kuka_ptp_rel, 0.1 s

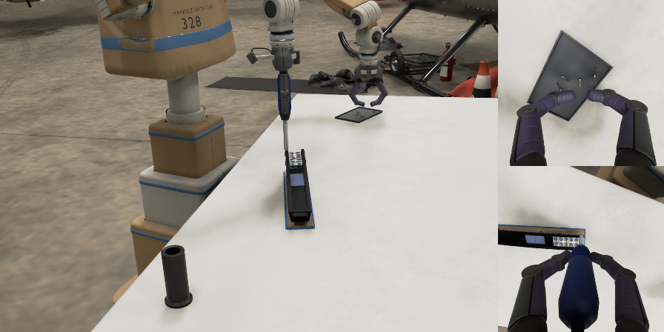R joints 111 13 -117 84 -70 20 43, 446 -178 183, 2 -2 -100, -46 89 -3, 26, tips 0 -22 146, 0 20 146. L joints 88 30 -121 55 -61 16 -39, 477 386 31, 0 0 -100, 93 37 0, 16, tips 0 16 130, 0 -16 131. Torso joints 499. Base. Camera 1042 -1380 558, -47 80 -37, 87 49 -6

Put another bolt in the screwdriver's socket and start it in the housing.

R: PTP_REL {A1 0.36, A2 0.01, A3 0.09, A4 -0.09, A5 -0.26, A6 0.36, A7 -0.16}
R: GRIP(11.0)
L: PTP_REL {A1 -0.87, A2 -0.41, A3 -0.27, A4 -1.09, A5 0.74, A6 0.27, A7 -0.53}
L: GRIP(13.9)
L: SET_thumb({thumb_x 0.0, thumb_y -1.0, thumb_z 0.1})
L: SET_index({index_x 0.0, index_y 1.1, index_z 0.1})
